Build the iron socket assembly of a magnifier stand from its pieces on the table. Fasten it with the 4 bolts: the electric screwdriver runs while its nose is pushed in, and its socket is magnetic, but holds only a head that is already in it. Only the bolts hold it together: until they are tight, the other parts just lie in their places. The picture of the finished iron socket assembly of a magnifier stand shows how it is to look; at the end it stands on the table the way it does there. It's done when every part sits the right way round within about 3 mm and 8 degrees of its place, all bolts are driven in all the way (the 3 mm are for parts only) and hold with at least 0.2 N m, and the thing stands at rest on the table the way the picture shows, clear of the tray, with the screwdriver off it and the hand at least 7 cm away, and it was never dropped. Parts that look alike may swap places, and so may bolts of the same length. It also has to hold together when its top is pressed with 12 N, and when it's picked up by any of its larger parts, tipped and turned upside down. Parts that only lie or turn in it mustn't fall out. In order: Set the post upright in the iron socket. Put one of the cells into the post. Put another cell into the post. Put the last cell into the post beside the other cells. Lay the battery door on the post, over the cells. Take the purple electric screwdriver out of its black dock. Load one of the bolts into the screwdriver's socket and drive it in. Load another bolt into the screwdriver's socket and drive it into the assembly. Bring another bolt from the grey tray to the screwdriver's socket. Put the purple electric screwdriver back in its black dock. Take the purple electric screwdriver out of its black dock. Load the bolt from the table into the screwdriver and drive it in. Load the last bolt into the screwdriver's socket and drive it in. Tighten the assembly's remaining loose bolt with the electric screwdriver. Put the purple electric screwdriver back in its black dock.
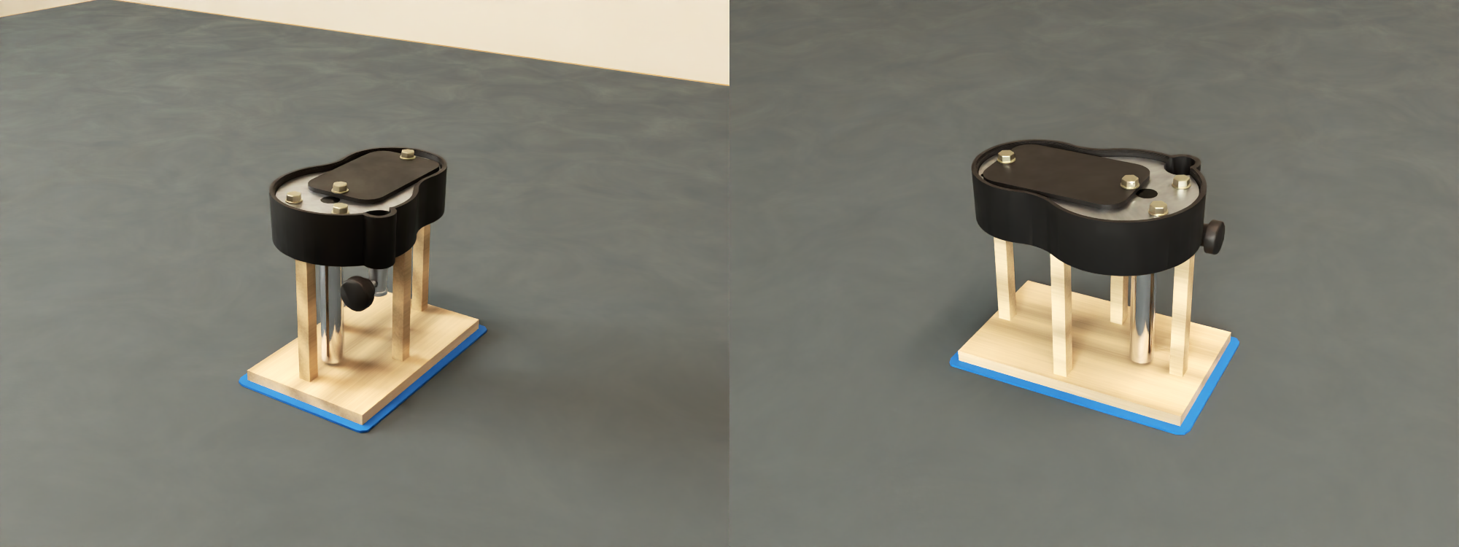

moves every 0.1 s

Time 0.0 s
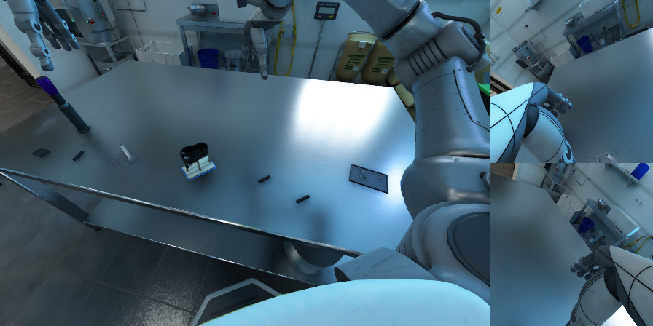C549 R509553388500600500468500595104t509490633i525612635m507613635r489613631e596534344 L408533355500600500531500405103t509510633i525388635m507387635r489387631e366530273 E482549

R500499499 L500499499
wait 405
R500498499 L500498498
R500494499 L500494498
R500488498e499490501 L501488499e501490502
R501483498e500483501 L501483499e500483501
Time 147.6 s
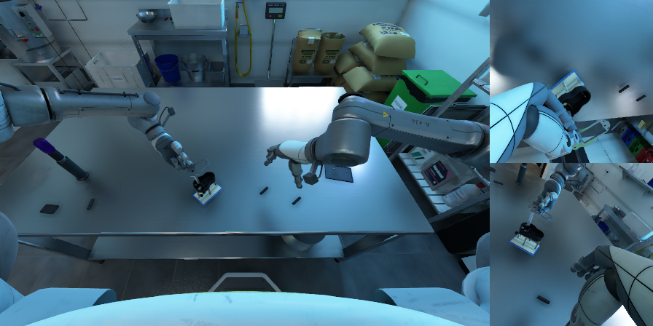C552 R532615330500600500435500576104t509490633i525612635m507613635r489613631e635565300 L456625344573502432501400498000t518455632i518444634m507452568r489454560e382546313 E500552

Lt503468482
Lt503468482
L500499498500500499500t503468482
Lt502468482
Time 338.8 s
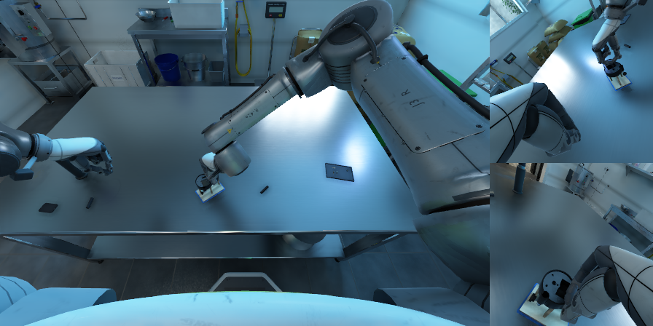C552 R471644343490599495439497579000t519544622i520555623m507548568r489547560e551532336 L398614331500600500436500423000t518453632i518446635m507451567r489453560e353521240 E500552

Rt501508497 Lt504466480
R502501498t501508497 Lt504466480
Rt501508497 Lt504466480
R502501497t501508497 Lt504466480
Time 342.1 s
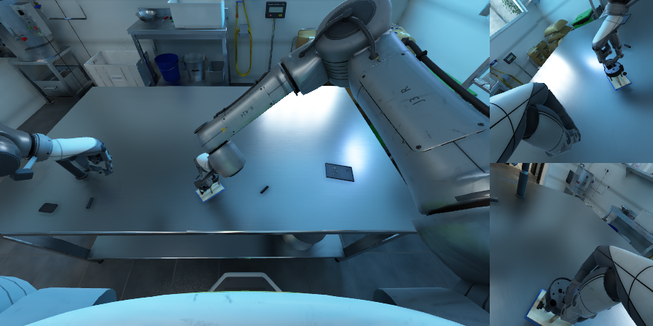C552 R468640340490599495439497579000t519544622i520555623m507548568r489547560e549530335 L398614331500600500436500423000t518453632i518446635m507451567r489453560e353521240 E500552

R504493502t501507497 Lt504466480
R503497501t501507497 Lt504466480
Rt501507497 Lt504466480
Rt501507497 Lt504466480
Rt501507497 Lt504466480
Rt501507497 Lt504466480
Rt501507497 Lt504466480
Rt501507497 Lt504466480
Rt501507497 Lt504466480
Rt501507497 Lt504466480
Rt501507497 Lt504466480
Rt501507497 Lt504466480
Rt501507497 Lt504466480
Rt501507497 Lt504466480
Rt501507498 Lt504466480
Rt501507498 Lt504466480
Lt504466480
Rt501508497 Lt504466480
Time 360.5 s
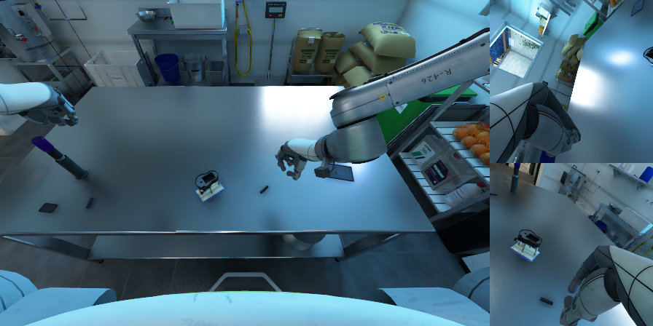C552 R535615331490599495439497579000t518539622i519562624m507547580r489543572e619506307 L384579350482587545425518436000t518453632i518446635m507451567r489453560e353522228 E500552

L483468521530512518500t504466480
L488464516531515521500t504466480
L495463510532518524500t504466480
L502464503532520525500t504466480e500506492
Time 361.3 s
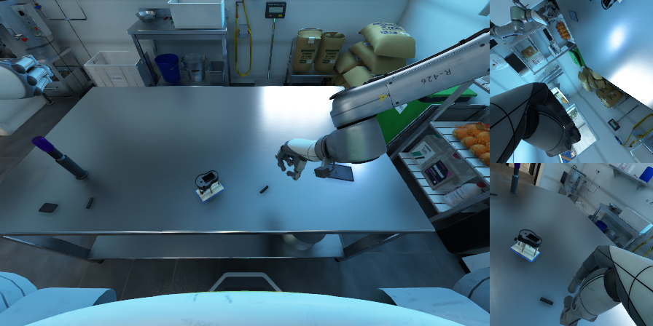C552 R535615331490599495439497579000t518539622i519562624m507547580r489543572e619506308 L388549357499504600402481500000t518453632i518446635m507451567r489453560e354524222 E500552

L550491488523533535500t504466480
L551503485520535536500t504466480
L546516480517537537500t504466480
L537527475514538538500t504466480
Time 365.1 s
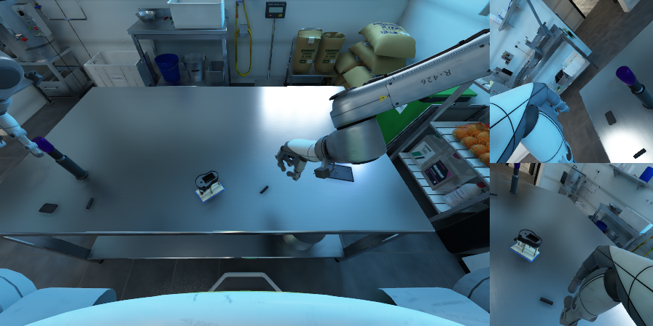C552 R535615330490599495439497579000t518539622i519562624m507547580r489543572e619507307 L352590328500597475600503508071t509510633i516391635m507453580r489456571e357514262 E500552

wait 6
Lt500498501i500499500
L501503499
L501509499t501497501
L501516498t501497500i500504500
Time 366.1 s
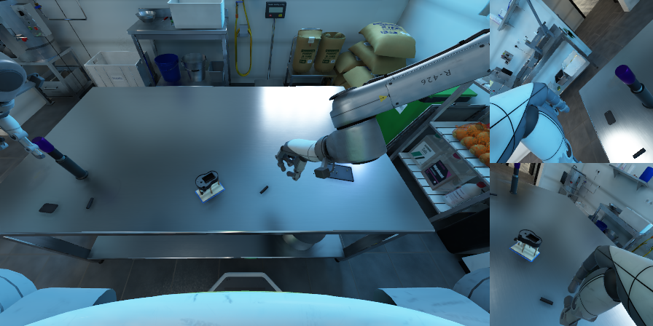C552 R535615331490599495439497579000t518539622i519562624m507547580r489543572e619507307 L352592328500597475600503509070t509508634i516390635m507453580r489456571e357514263 E500552

L502522498t501496500i500505500
L502524498i500506500
L502524499t501496500i500505500e503502513
L501525499t501496500i500506500
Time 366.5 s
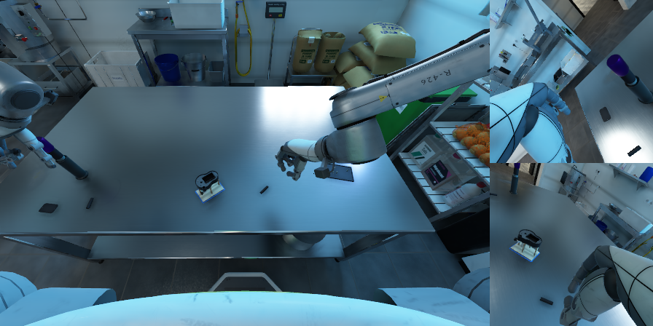C552 R535615331490599495439497579000t518539622i519562624m507547580r489543572e619507307 L353603328499597475600503508061t510503634i516398635m507453580r489456571e358516267 E500552

L501526499t501495500i500505500
L501526499t501493500i500505500
L501525499t502491498i500506498
L501525498t502490494i500506497
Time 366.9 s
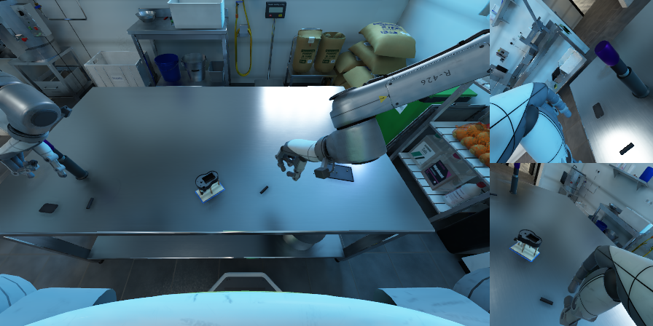C552 R535615330490599495439497579000t518539622i519562624m507547580r489543572e619507307 L353614328500597475600503508049t511495634i516405635m507453580r489456571e359519272 E500552

L502525498t503490492i500506495
L502525500i500505495
L501524500t501495495i499505494
L502524500t501496496i500507493e505509517
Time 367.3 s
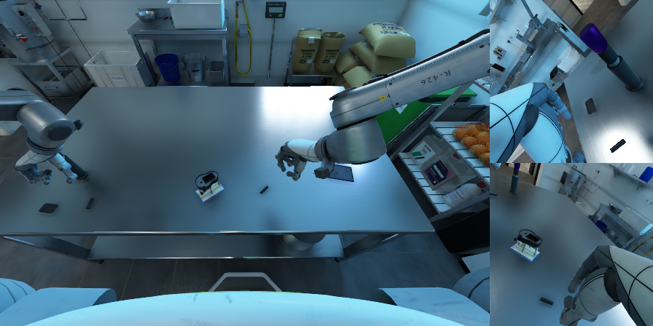C552 R535615330490599495439497579000t518539622i519562624m507547580r489543572e619507307 L353626328500597475600503508035t514484625i516413628m507453580r489456571e359523278 E500552

L502525500t501496497
L501525499t501494498i501506497
L501525498t501492500i500505500
L500527498t501493500i501507500
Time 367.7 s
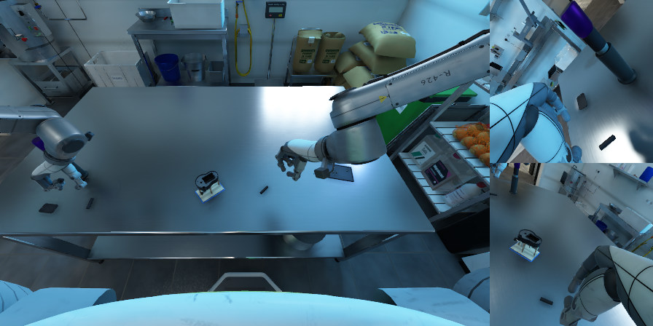C552 R535615330490599495439497579000t518539622i519562624m507547580r489543572e619507307 L353638328500597475600503508024t515478622i517421623m507453580r489456571e361528284 E500552

L501528498t501495500
L501526499t501495500i501505500
L501522499501500501500i501504500
L502512499t500495499i500506499m500500499
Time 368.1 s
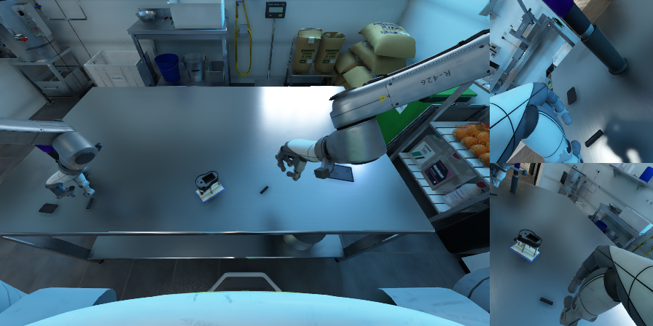C552 R535615330490599495439497579000t518539622i519562624m507547580r489543572e619507307 L353650328499597475600503509014t516471623i518427624m507453580r489456571e363535289 E500552

L502503499t501485495i502515494m500500497r500500497
Lt500499500i500501500m500500501r500500501
Lm500500501r500500501
hold
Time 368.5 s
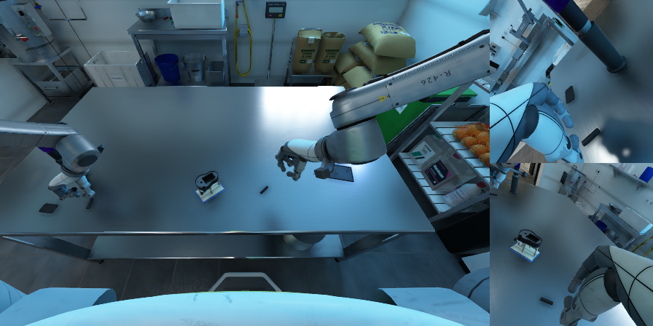C552 R535615330490599495439497579000t518539622i519562624m507547580r489543572e619507307 L353651328499597476600503508007t517466622i518432622m507453580r489456571e363536290 E500552

Li499497501
hold
Lt500501500
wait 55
L500499499501500500500
L500502499504500500500
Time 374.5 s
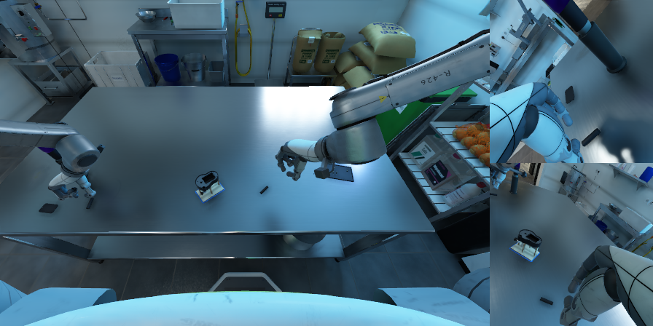C552 R535615330490599495439497579000t518539622i519562624m507547580r489543572e619507307 L353651328499597476600503508012t516469622i518429623m507453580r489456571e363535289 E500552

L500505499508500501500
L499508499513500501500e498500496
L498511499517500501500
L498512499518500502500
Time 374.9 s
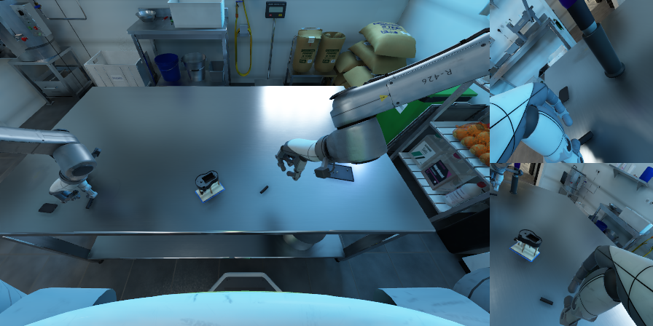C552 R535615330490599495439497579000t518539622i519562624m507547580r489543572e619506307 L352655328498600494600503509012t516469622i518429623m507453580r489456571e361535287 E500552

L498512499517500502500
L499512499515500501500
L500512499512500501500
L500511499507499501500
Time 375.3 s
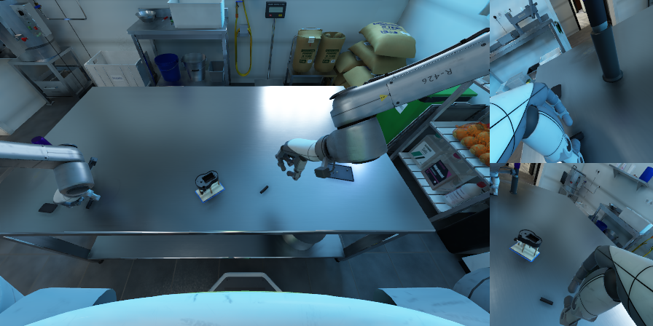C552 R535615330490599495439497579000t518539622i519562624m507547580r489543572e619506307 L351661329496599516600503509012t516469622i518429623m507453580r489456571e360538285 E500552

L500509499504500500500
L501506499
L501503499
L501501499
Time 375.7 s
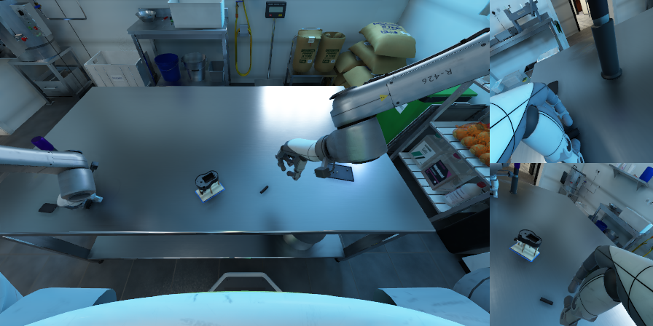C552 R535615330490599495439497579000t518539622i519562624m507547580r489543572e619506307 L351664330496598519600502510012t516469622i518429623m507453580r489456571e360541285 E500552

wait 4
Lt500498500i500503500
Li500502500
Lt500495499i501505498m500500498r500500498
Lt500492498i501507497m500500496r500500497
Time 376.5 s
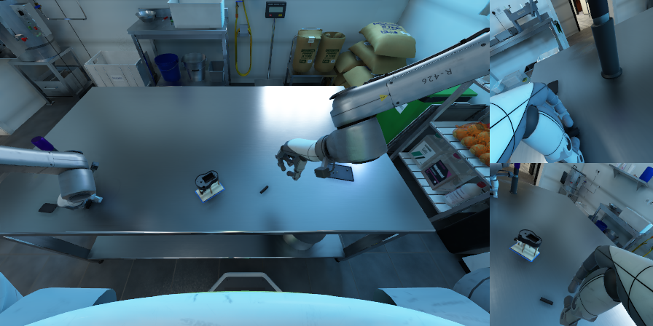C552 R535615330490599495439497579000t518539622i519562624m507547580r489543572e619506307 L351664330496598519600502510007t517466622i518433623m507453579r489456570e360541286 E500552

Lt500493498r500500497
Lt500495499i501505499m500500497r500500497
Lt500496500i501504500m500500497r500500497
Lt500497500m500500497r500500497
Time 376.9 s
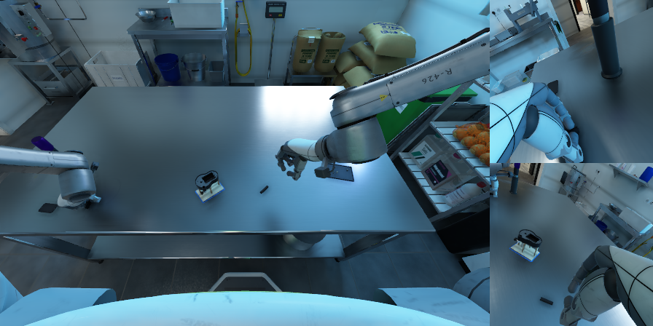C552 R535615330490599495439497579000t518539622i519562624m507547580r489543572e619506307 L351664330496598519600502510000t518460621i520438621m507453574r489456566e360541286 E500552

Lt500497500i500503500m500500497r500500497
Lt500498500m500500497r500499497
Lt500498500i500502500m500499498
Lt500498500r500499499
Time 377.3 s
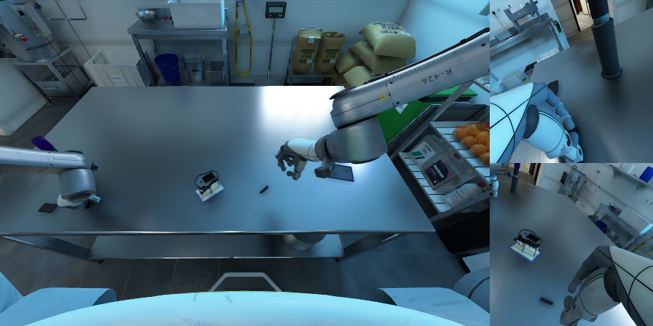C552 R535615330490599495439497579000t518539622i519562624m507547580r489543572e619506307 L351664330496598519600502510000t518460621i519439622m507453571r489455563e360541286 E500552

Li500502500m500499500
Lt500497499i500503499m500500501
Lt500497499r500500501
Lt500497499
Lt500497499
Lt500497499
Lt500497499
Lt500497499
Lt500497499
Lt500497499
Lt500497499
Lt500497499
Lt500497499
Lt500497499
Lt500497500
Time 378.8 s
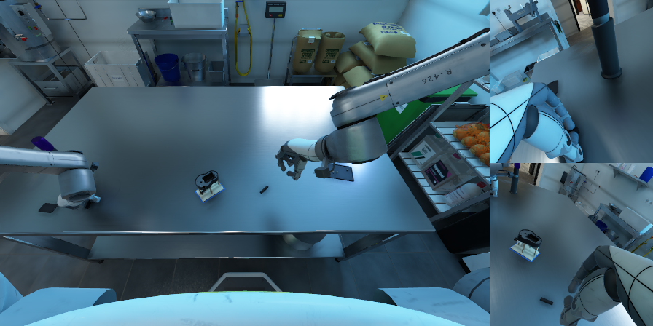C552 R535615330490599495439497579000t518539622i519562624m507547580r489543572e619506307 L351664330496598519600502510000t518459621i519439622m507453571r489455564e360541286 E500552

Lt500497500
Lt500497499
Lt500497499i501504499
L500497499t500497499
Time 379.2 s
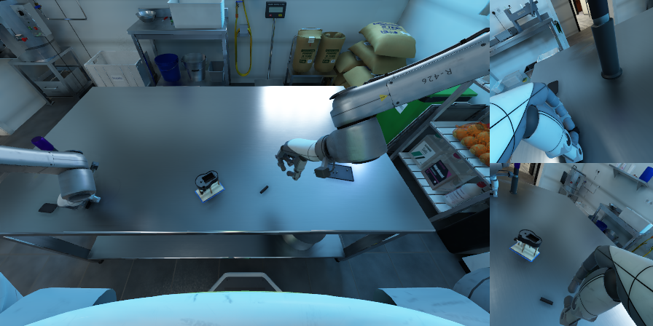C552 R535615331490599495439497579000t518539622i519562624m507547580r489543572e619506307 L351664330496598519600502510000t518459621i519439622m507453571r489455564e360541286 E500552

L501493499500499500500t500497499
L506490500499497501500t500496499
L512488502499494501500t500495498i500505498m500500499r500500499
L520488503498490500500t500494498i501506497r500499498
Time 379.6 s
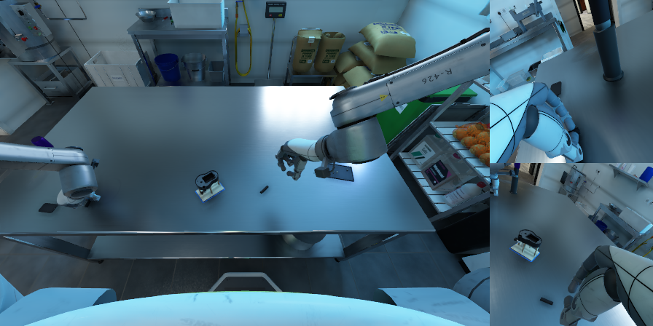C552 R535615330490599495439497579000t518539622i519562624m507547580r489543572e619506307 L353661330494598518599503514000t518459622i519439623m507453571r489455564e361539286 E500552

L527489503497486500500t500494498m500499498
L531490504497483501500t500494498m500499498r500499498
L534490506497482502500t500494498m500499498r500499498e518505528
L535490505497481502500t500494498
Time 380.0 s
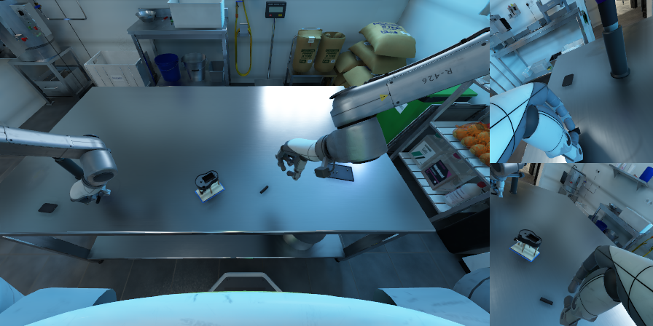C552 R535614331490599495439497579000t518539622i519562624m507547580r489543572e619506307 L366656332490599512593505537000t518459622i520440623m507452569r489454561e366540294 E500552

L535490504497481502500t500494498m500500499
L535490504497481502500t500494498
L534490504498481502500t500494498
L534490504498481502500t500494498
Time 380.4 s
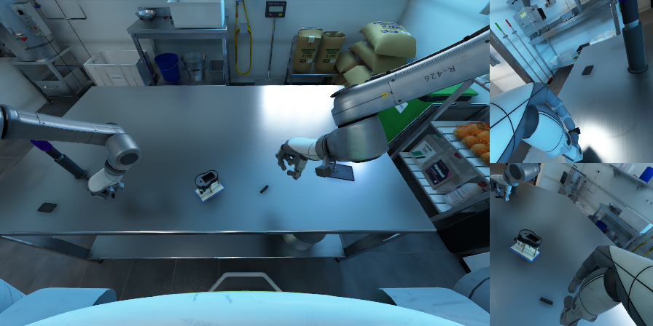C552 R535614330490599495439497579000t518539622i519562624m507547580r489543572e619505307 L378652333485599506581509558000t518459622i520440623m507452568r489453560e373542304 E500552

L535491504498482503500t500494498
L534491505499482503500t500494498
L533491505499482503500t500494498
L533491504499481504500t500494497
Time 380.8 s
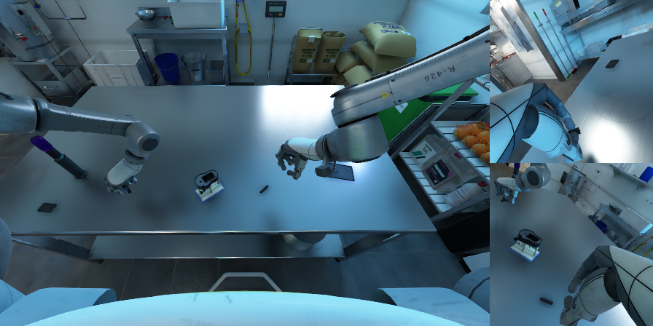C552 R535614330490599495439497579000t518539622i519562624m507547580r489543572e619505306 L394647335479598499559514580000t518459622i520440623m507452568r489453560e380546311 E500552

L533491504499481504500t500494497
L533491505500482504500t500494498e521507516
L534491505500482504500t500494498
L534491504500482505500t500494498
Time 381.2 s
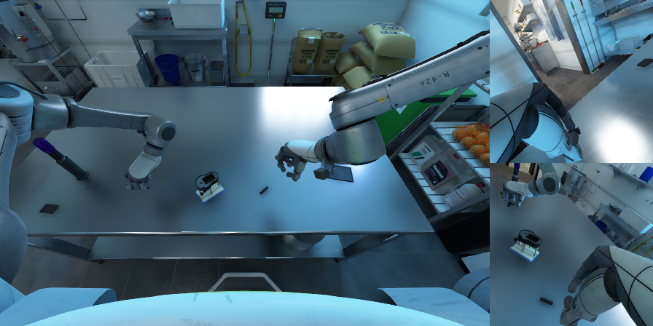C552 R535616330490599495439497579000t518539622i519562624m507547580r489543572e619508308 L409646337474596491533518593000t518459622i520440623m507452568r489453560e388552318 E500552

L533490502501483505500t500494498
L533489503501483505500t500494498
L533490504501483506500t500494498
L532490505502483506500t500494498
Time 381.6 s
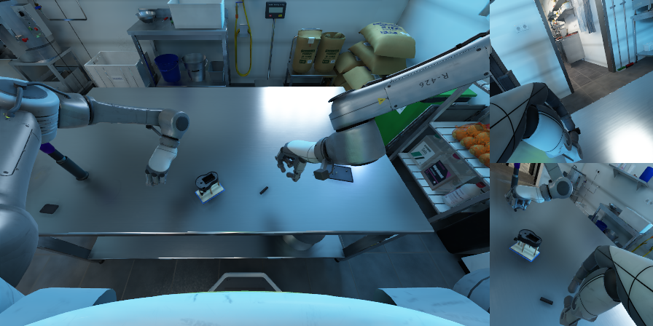C552 R535616330490599495439497579000t518539622i519562624m507547580r489543572e619508308 L423642339469594484506518598000t518459622i520440623m507452568r489453560e396555323 E500552

L532489505502482506500t500494498
L532490504502483506500i501506498
L533491504502483507500
L533491504502483507500
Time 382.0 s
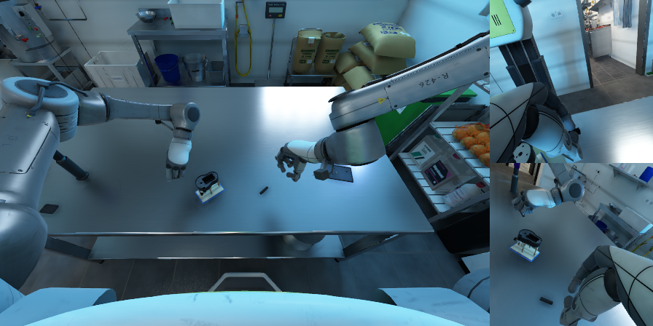C552 R535616330490599495439497579000t518539622i519562624m507547580r489543572e619508308 L437637341464591478479515597000t518459622i520440623m507452568r489453560e402556326 E500552

L533492504502483507500
L533495504503483508500
L533498504503484508500
L532502504504484508500t501493497
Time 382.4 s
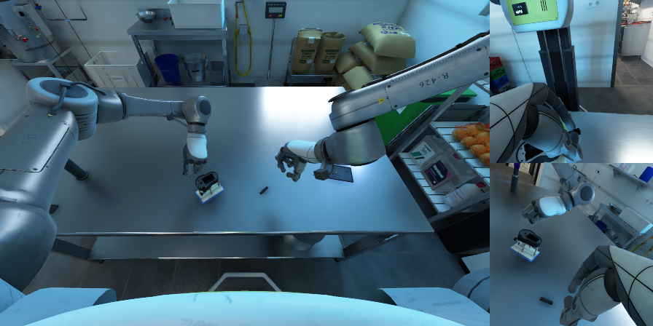C552 R535616330490599495439497579000t518539622i519562624m507547580r489543572e619508308 L452635343459587471454508588000t518459622i520440623m507452568r489453560e410558329 E500552

L532505503504484508500t501493497i500506497e521505507
L527506502503487507500t501493497
L519505501503491505500t501493497
L510503501502494502500t501493497
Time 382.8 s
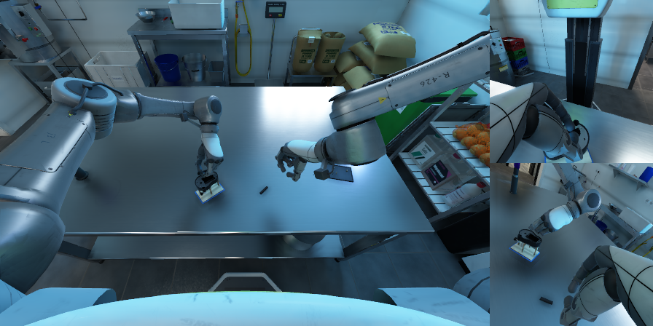C552 R535616330490599495439497579000t518539622i519562624m507547580r489543572e619507307 L464637344456583466437498578000t518459622i519440623m507452568r489453560e417560332 E500552

Lt501493497
L500500499t501493497
Lt501493497
Lt501493497
Lt501493497
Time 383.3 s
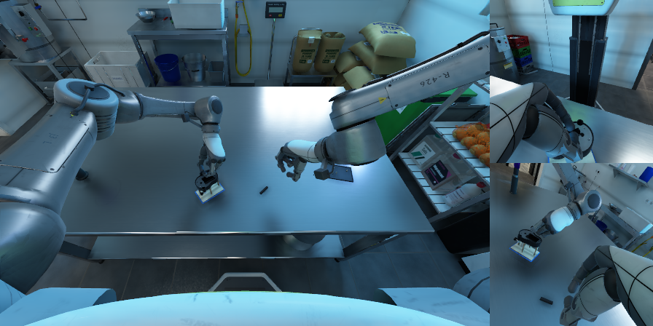C552 R535616330490599495439497579000t518539622i519562624m507547580r489543572e619507307 L465637345456583466435497576000t518459622i519440623m507452568r489453560e417560332 E500552

Lt501493497
Lt501493497
Lt501493497
Lt501493497
Lt501493497
Lt501493497
Lt501493497
Lt501493497
Lt501493497
Lt501493497
Lt501493497
Lt501493497
Lt501493497
Lt501493497
Lt501493497
Lt501493497
Lt500493497
Lt500493497
Lt500493497
Lt500493497
Lt500493497
Lt500493497
Lt500493497
Lt500493497
Lt500493497
Lt500493497
Lt500493497
Lt500493497
Lt500493497
Lt500493497
Lt500493497
Lt500493497
Lt500493497
Lt500493497
Lt500493497
Lt500493497
Lt500493497
Lt500493497
Lt500493497
Lt500493497
Lt500493497
Lt500493497
Lt500493497
Lt500493497
Lt500493497
Lt500493497
Lt500493497
Lt500493497
Lt500493497
Lt500493497
Lt500493497
Lt500493497
Lt500493497
Lt500493497
Lt500493497
Lt500493497
Lt500493497
Lt500493497
Lt500493497
Lt500493497
Lt500493497
Lt500493497
Lt500493497
Lt500493497
Lt500493497
Lt500493497
Lt500493497
Lt500493497
Lt500493497
Lt500493497
Lt500493497
Lt500493497
Lt500493497
Lt500493497
Lt500493497
Lt500493497
Lt500493497
Lt500493497
Lt500493497
Lt500493497
Lt500493497
Lt500493497
Lt500493497
Lt500493497
Lt500493497
Lt500493497
L500501498499500501500t500493497
L500505498498500502500t500493497
L500509499497501504500t500493497
L499511499496501504500t500493497
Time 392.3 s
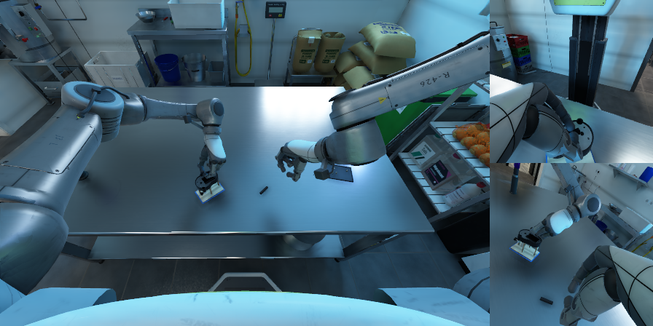C552 R535616330490599495439497579000t518539622i519562624m507547580r489543572e619507307 L465640344454581464436498577000t518459622i519440623m507452568r489453560e420562332 E500552

L500511498497500504500t500493497
L500509498t500493497
L500506499500500501500t500493497
L500504500t500493497
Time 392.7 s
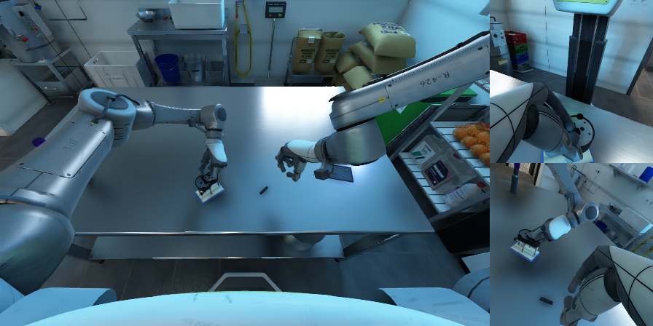C552 R535616330490599495439497579000t518539622i519562624m507547580r489543572e619507307 L465644344451578461436498577000t518459622i519440623m507452568r489453560e424566332 E500552

L501502500t500493497
L501501500t500493497
Lt500493497
L500500499t500493497
